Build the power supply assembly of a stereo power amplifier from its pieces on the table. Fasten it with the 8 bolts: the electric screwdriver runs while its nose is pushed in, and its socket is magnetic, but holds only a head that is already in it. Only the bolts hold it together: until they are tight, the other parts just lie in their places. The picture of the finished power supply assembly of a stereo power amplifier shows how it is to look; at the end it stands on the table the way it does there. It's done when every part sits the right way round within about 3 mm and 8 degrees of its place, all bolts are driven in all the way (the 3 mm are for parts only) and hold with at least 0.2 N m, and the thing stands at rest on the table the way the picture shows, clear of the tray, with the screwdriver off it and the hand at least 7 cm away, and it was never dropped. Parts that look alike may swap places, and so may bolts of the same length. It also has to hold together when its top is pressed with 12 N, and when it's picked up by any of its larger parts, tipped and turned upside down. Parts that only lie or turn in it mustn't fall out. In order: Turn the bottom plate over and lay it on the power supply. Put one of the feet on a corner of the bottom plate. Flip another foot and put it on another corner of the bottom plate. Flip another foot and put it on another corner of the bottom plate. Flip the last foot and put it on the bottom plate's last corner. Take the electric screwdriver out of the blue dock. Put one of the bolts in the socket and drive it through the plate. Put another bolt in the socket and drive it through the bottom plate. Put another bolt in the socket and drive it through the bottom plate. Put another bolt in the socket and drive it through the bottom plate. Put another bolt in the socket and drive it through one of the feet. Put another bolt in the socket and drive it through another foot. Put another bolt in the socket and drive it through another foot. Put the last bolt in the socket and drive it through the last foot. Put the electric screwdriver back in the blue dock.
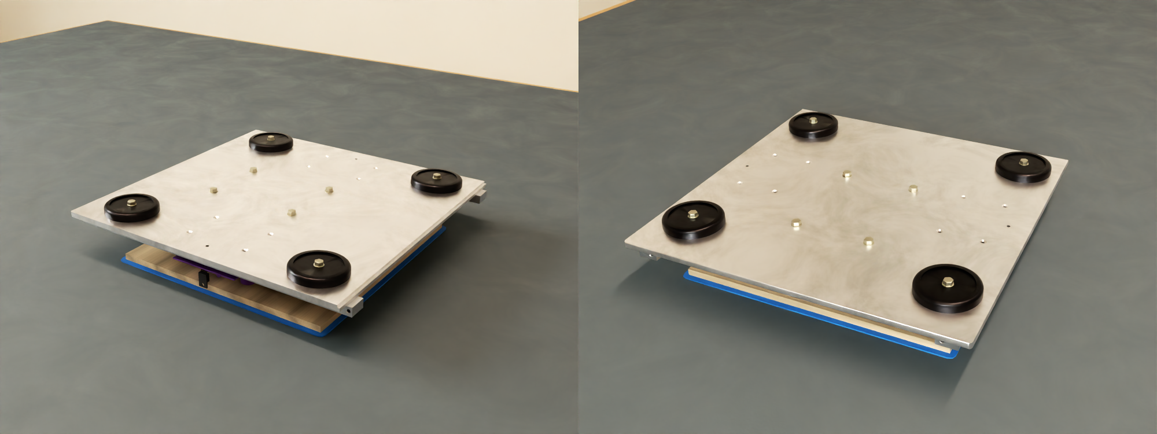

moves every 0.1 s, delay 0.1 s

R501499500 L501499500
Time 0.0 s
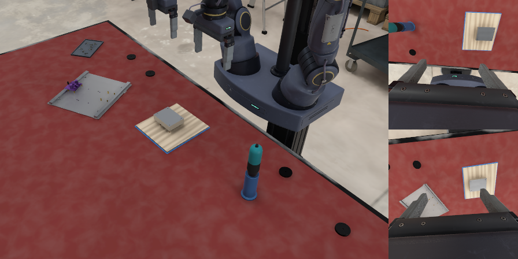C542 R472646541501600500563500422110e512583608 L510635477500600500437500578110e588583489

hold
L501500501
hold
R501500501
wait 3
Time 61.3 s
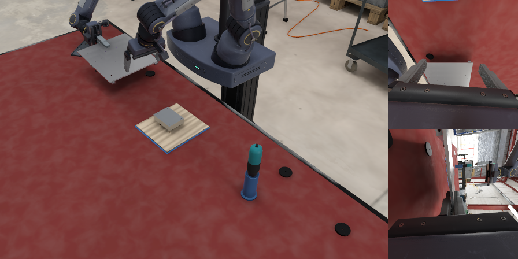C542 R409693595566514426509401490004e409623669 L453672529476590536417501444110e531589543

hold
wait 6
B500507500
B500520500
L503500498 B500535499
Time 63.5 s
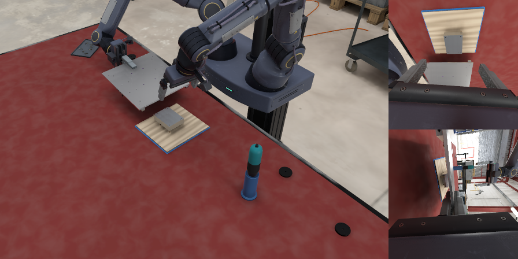C542 R441693555565514426509401490004e441623630 L484672490477591535417500445110e562589504

R502497499
hold
hold
hold
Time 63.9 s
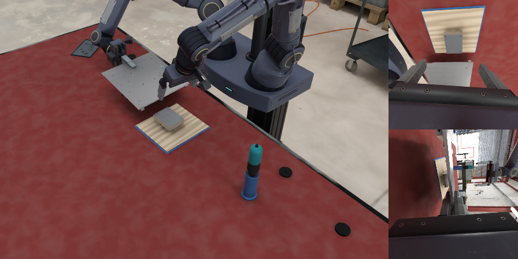C542 R441693555565514426509401490004e441623630 L484672490477591535417501445110e562589504

hold
hold
R501499500500500500500
hold
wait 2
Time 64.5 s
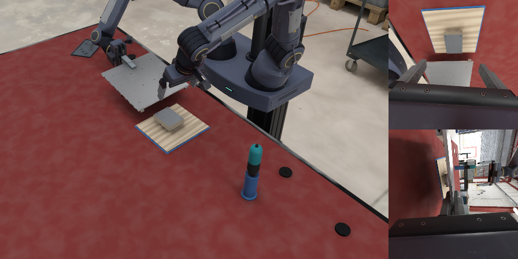C542 R441693555565516426510401488004e442623629 L484672490477591535417501445110e562589504

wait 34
R503496496
R507494490
R513493480
R520493471
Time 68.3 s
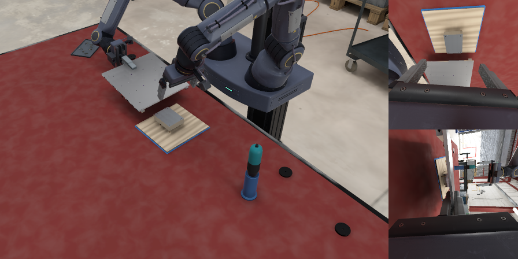C542 R442693553565516426510401488004e442622629 L484672490477591535417501445110e562589504

R524494465
R525496462
R525501460
R525505458
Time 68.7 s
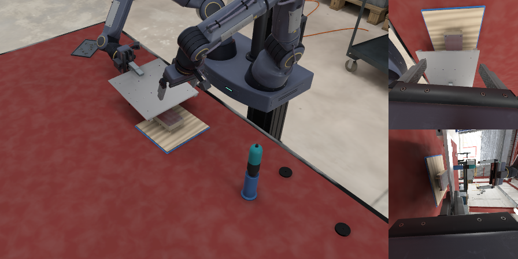C542 R451692539565516426510401488004e442621622 L484672490477591535417501445110e562589504

R525508457
R524508460497499498500
R521511465
R517514474498500498500
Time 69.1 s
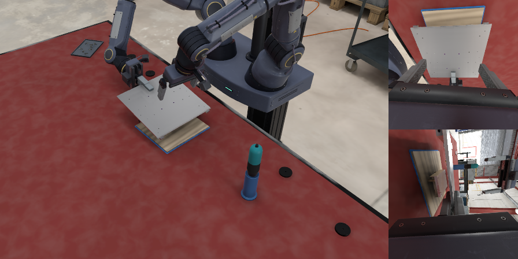C542 R461696520565516426510401488004e440626611 L484672490477591535417501445110e562589504

R512515483
R507512491
R503507496e497512493
hold
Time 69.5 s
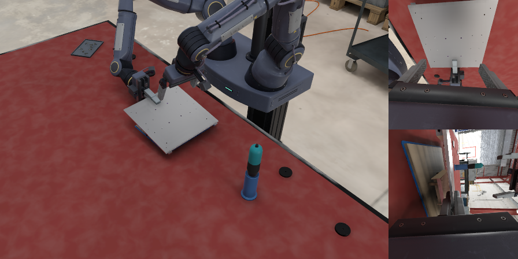C542 R467703512565515426510401488004e438633605 L484672490477591535417500445110e562589504

hold
hold
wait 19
R500498503497500498500
R500499504496500498500
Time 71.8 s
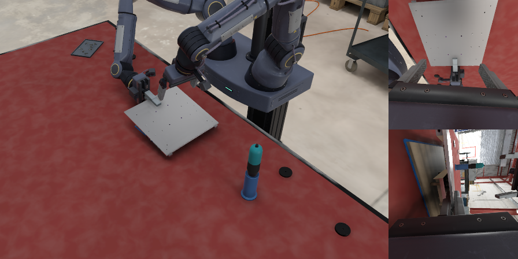C542 R467704511565515426509401488004e438634604 L484672490477591535417501445110e562589504

R501500504
R501500503
R501501502
R500501502
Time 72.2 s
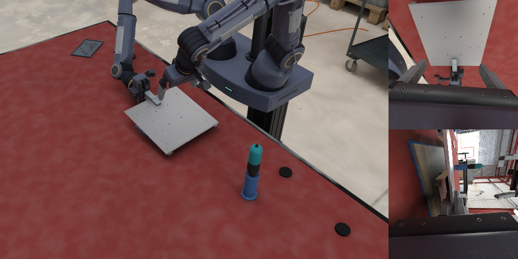C542 R467704513565513425509401490004e438635605 L484672490477591535417501445110e562589504

R500501502499499499500
hold
hold
hold
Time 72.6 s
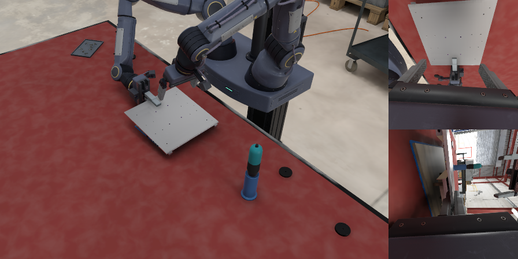C542 R467705513565511425507401492004e437637605 L484672490477591535417500445110e562589504

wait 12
R501500502500500500540
R501500502500500500540
R500499501500499500540
R500499501501499500532
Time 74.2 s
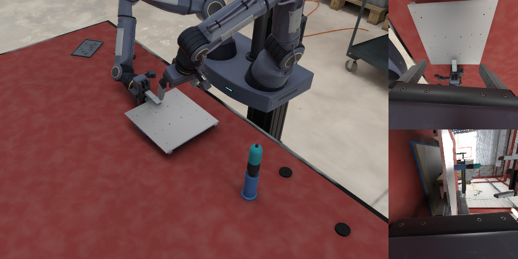C542 R467705513565510425507401492021e437637605 L484672490477591535417500445110e562589504

hold
hold
hold
hold
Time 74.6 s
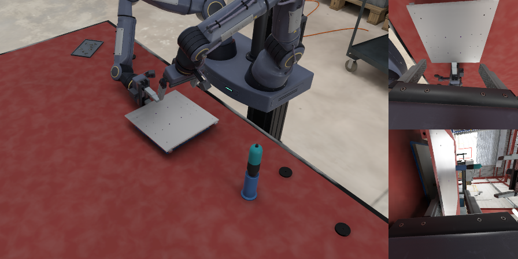C542 R467705513566511426507401492046e437637605 L484672490477591535417500445110e562589504

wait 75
R500499501 L502499500500500500460
R497499505 L507499498498502500460
R492498511 L514499494496503499460
R489498515 L525499489495504499460
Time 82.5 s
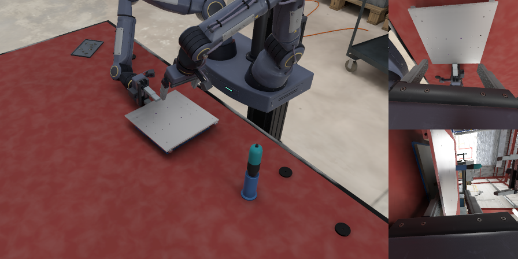C542 R466705514566511426507401491046e437637605 L486672489478591534416500446096e563589504

R487498516 L536500483495504499469
R486497517 L543501478495504498500
R486496517 L545502475495503498500
R488495515502500502500 L545504474496503499500
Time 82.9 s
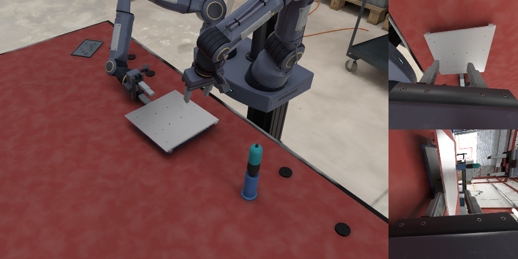C542 R459704521566511426507401491046e437635610 L502672481482594528413498451058e571587506

R492494512504500504500 L545505474497503499500
R492490512508500507500 L546505470497503498500
R490487515511500510500 L544504470497503498500
R486484519512500511500 L541504472497503499500
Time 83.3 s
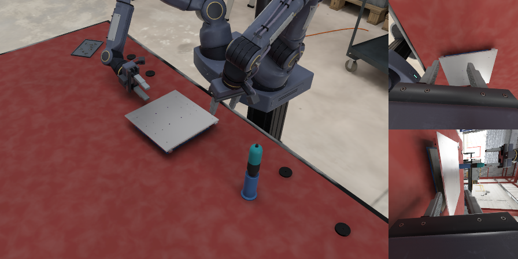C542 R455700527564523427515403482046e439628613 L521674468484596524411497455058e579586507

R482484524513500511500 L540505473496502499500
R479484529513500511500 L539505472497502499500
R476483534513500511500 L540506469497503499500
R475484536513500511500 L539507468497503498500
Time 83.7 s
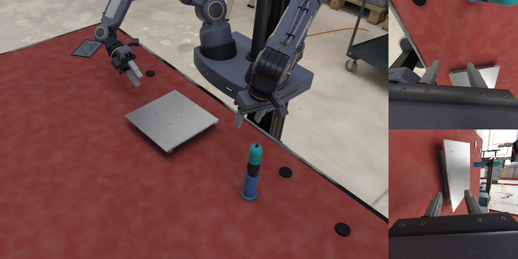C542 R446694538558547434531412464046e449611617 L539677456486597521409496459058e582587506

R474486537513500511500 L539509467497502498500
R473489538513500511500 L539512468497502499500
R472490540512500510500 L539514470497502499500
R471491542512500510500e513489503 L538514469497502499500
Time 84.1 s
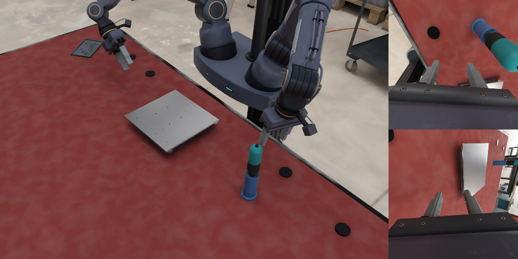C542 R435688555548568445544427448046e457601621 L556681441488598517407496462058e582589500

R470492543513499510500 L537513468497503498500
R469492544513499511500 L537514467497503498500
R470493544513500511500 L535515467496502499500
R471493542513500511500 L534517465496502499500
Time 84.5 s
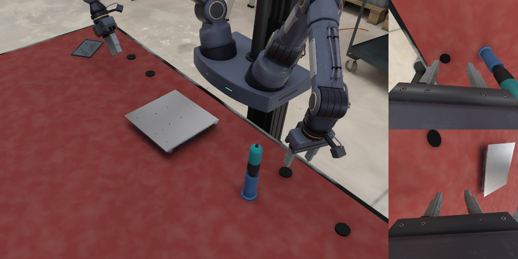C542 R421685573536584459554445436046e462597623 L572688427491599514406496466058e581596491

R473494537513500511500 L531518464497503498500
R475495534513500512500 L530519465497503498500
R478495531513500512500 L530520466496503498500
R481496528513500511500 L530521464495503498500
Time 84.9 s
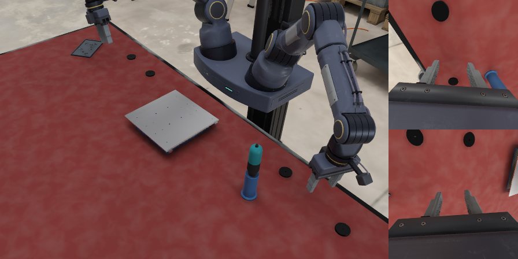C542 R409682589521595477561469427046e465595624 L586696411494599510405497470058e582607479

R485497523512500511500 L528523463495504498500
R490498516511500510500 L523524468496504498500
R494498510509500508500 L518522475496504498500
R496499506507500506500 L511518483496503498500
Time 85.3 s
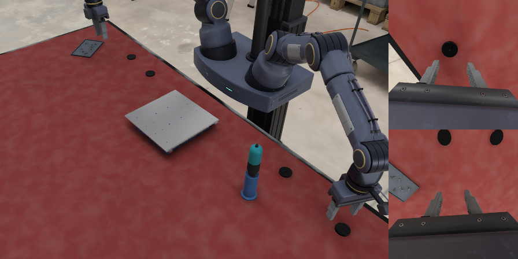C542 R404681598506600494564492424046e469592624 L597707396497600504403498476058e586623469

R498500503505501504500 L505512492496502498500
R499500502 L502506497
hold
hold
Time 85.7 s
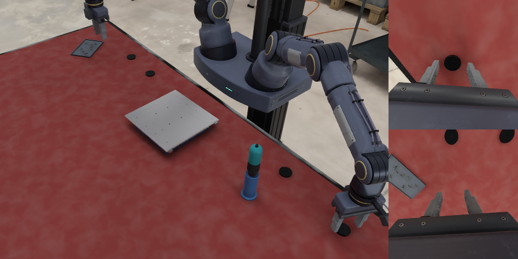C542 R403681599501600500564500423046e470591623 L599712392499600501402499479058e587629466

hold
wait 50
L500500502
L500504504
L500508505
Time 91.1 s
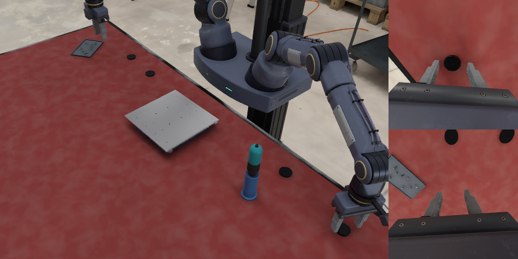C542 R403681599501600500564499423046e470591623 L599712393499600500402499479058e587629466

L501511505
L501511503
L500507502
hold
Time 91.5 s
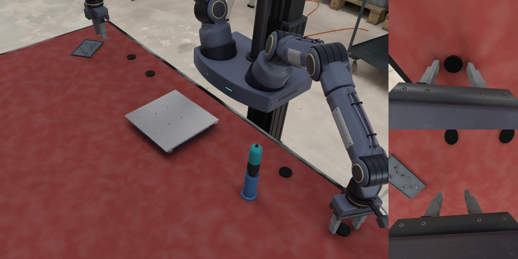C542 R403681599501600500564499423046e470591623 L599716394499600500402499479058e587629466

hold
L501498501500501500460
L501498501500501500460
L500499501500500500460
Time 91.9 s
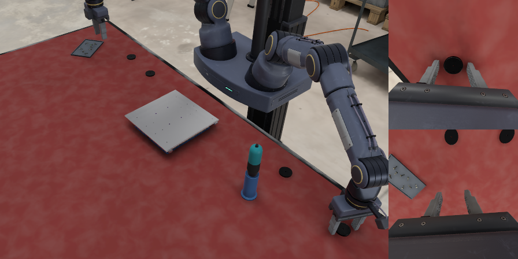C542 R403681599501600500564499423046e470591623 L599717394499600500402499480058e587630466

L500499501500500500460
L500499501500500500460
hold
L500498501
L500493501
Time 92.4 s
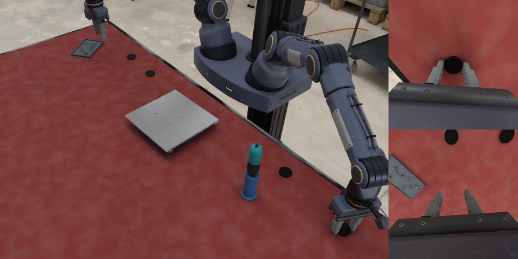C542 R403681599501600500564499423046e470591623 L599717394499600501402500479040e587630466

L499486502499502500500
L496478506499508500500
L491473511500513500500
L484469518500515500500
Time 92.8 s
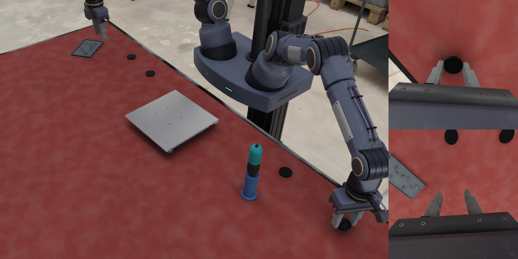C542 R403681599501600500564499423046e470591623 L598710395499600500401499487040e586625468

L476467526500516500500
L472468531500516500500
L471472532501514500500
L468474531501513500500
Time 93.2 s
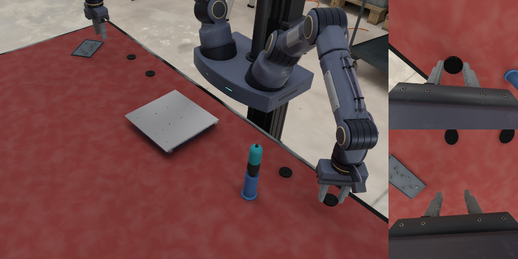C542 R403681599501600500564499423046e470591623 L587697406499600499401499511040e584610477

L467476530501512500500
L466480531501512500500
L465484532500511500500
L463486532500511500500
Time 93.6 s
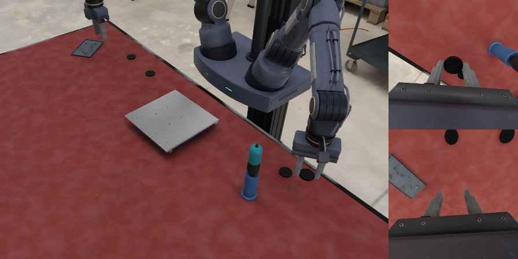C542 R403681599501600500564499423046e470591623 L572688420500600500404500530040e582597489

L461486531501511500500
L459488530501510500500
L459490529500510500500
L459493528500510500500
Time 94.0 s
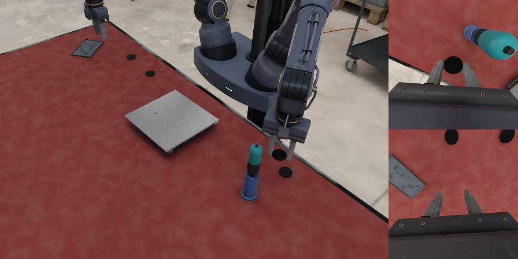C542 R403681599501600500564499423046e470591623 L555683433500600500410500544040e581591498

L458496527500510500500
L458499526500510500500
L458500525500510500500
L457502524501510500500
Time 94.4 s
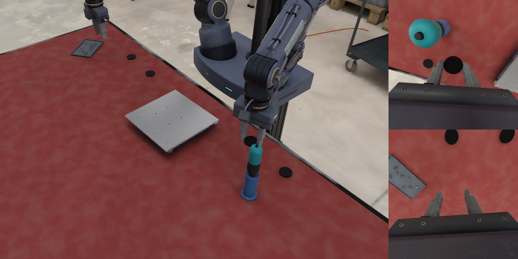C542 R403681599501600500564499423046e470591623 L536681445500600500418500558040e579589502

L457504523501510501500
R501499500 L456506524500510501500
L457507524500510500500
L456510523500511500500
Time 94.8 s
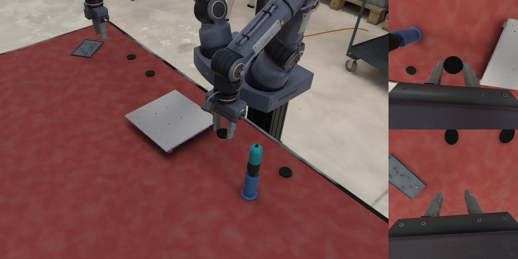C542 R403681599501600500564499423046e470591623 L517684455500600500428500569040e572590501

L457512521500511501500
L457515519500511501500
L456517517500512500500
L455519515500513500500
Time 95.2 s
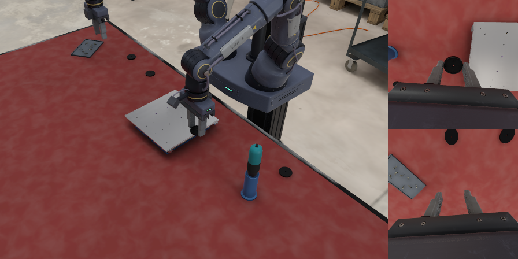C542 R403681599501600500564499423046e470591623 L497690464501600500441500581040e560593498

L459520512500514501500
L465520510500513501500
L473520507500511501500
L482517505500507501500
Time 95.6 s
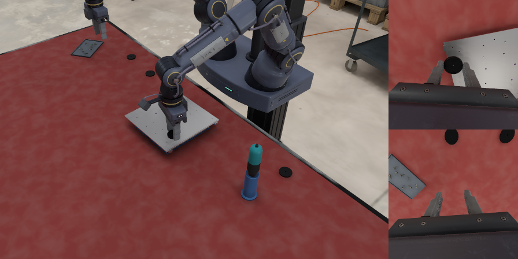C542 R402681599501600500564499423046e470591623 L480699468501600501458500591040e545601495

L490514503
L496508501
hold
hold
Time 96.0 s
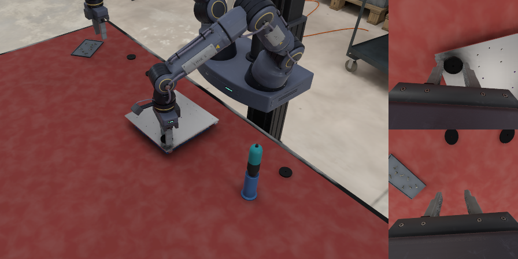C542 R402681599501600500564499423046e471591623 L476704469500600501462500592040e540606494

hold
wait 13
L500501500
L499503499
L500504499
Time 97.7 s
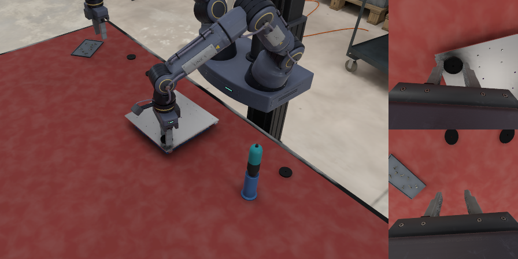C542 R403681599501600500564499423046e470591623 L476704469500600501462499592040e539606494

L501504499
L502503500
L502502500
L501501500
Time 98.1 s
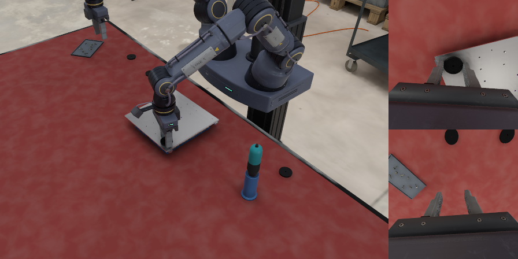C542 R402681599501600500564499423046e470591623 L476706469500600501462500592040e539607493

hold
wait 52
L501500500499500500514
hold
L501500500500500500500
